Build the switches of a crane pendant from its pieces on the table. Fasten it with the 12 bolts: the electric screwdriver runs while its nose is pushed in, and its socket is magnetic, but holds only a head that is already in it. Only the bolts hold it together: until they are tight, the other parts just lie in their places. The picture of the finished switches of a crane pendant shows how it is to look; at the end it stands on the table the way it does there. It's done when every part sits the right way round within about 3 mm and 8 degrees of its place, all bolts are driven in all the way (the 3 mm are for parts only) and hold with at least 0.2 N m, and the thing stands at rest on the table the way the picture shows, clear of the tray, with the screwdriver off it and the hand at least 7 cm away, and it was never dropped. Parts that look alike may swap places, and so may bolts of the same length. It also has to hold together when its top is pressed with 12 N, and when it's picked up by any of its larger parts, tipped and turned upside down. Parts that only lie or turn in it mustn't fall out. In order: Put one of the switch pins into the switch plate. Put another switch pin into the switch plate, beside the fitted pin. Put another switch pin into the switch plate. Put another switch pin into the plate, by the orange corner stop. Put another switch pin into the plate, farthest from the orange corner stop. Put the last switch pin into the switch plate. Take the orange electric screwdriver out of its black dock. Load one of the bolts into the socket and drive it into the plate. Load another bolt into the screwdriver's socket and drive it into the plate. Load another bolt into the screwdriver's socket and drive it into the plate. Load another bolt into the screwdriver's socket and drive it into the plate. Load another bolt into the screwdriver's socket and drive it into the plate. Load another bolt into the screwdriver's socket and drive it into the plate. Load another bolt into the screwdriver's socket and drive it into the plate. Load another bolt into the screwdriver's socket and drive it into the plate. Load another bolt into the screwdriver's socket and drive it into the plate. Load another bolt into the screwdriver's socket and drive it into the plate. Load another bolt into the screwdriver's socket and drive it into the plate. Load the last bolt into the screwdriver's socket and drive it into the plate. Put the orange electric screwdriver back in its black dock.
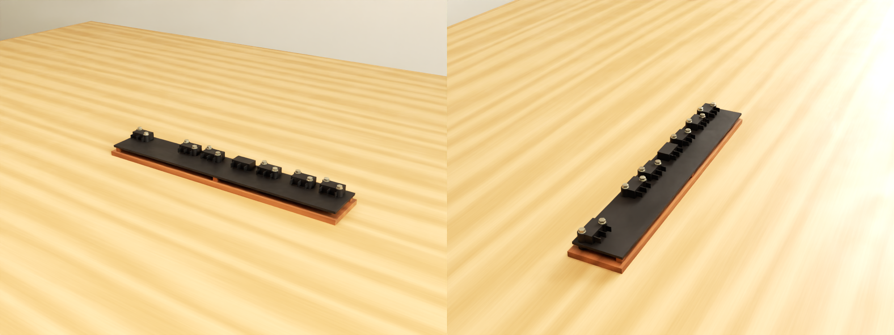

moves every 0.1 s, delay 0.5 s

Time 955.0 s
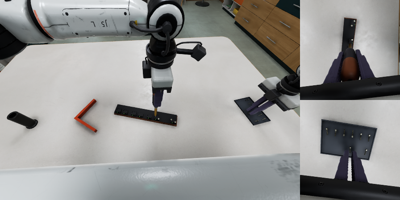C556 R625624316500600500524500403009e637541243 L507588309500600500505500400032e432520300

hold
hold
hold
hold
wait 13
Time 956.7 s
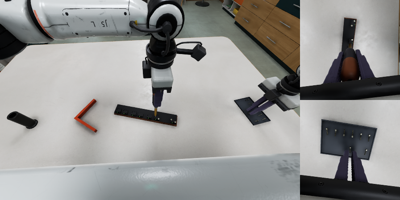C556 R625624316500600500524500403009e637541243 L507588309500600500505500400032e432520300

hold
hold
hold
hold
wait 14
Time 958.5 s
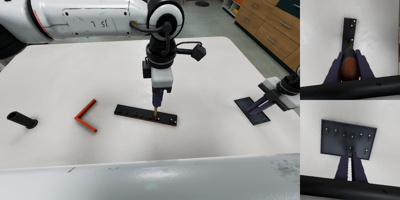C556 R625624316500600500524500403009e637541243 L507588309500600500505500400032e432520300

hold
hold
hold
hold
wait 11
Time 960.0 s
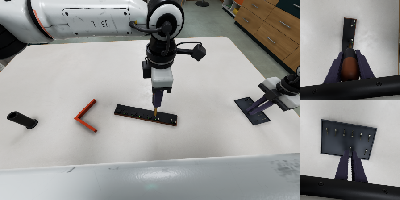C556 R625624316500600500524500403009e637541243 L507588309500600500505500400032e432520300

hold
hold
hold
hold
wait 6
